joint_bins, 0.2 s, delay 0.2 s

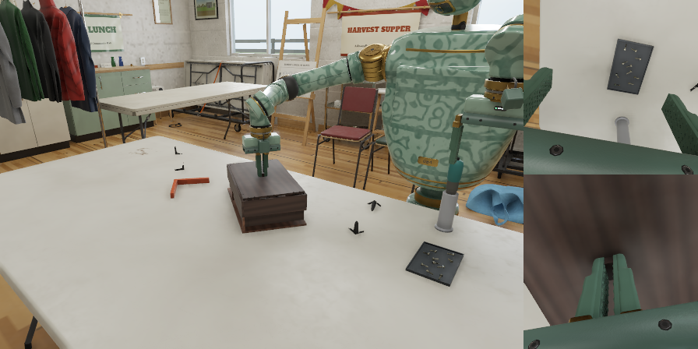R joints 63 61 -61 91 109 -107 7, 488 -395 117, -1 2 -100, -81 59 2, 7. L joints 96 37 -74 90 136 -132 101, 531 203 292, 0 0 -100, 0 -100 0, 110. Torso joints 312. Base. Camera 1270 287 515, -70 -61 -36, -65 76 -1

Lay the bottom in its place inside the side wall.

127 127 128 129 125 129 129 1 128 128 128 127 128 128 128 255 128 128 128 128
